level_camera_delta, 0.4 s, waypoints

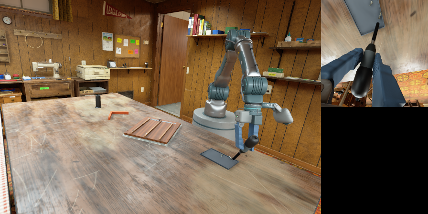R 385 339 659, 2 97 -23, 100 0 8, 30. Base. Camera 1213, 2 28 96, 100 -7 0

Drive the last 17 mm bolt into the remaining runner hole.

R500496504501499500491
